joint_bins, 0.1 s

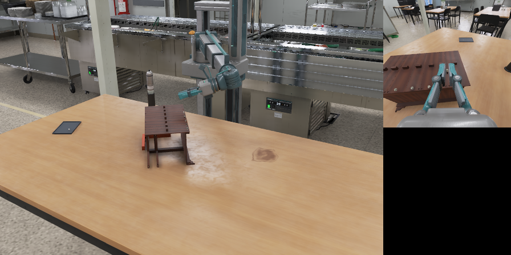R joints -38 90 204 204 -73 -93 -89, 856 359 221, 55 -79 -28, -82 -57 0, 7. Torso joints 555. Base. Camera 2160 1266 763, -76 -50 -40, -54 84 -3

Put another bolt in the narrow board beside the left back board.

128 125 128 128 123 130 131 18 128 128 128 128
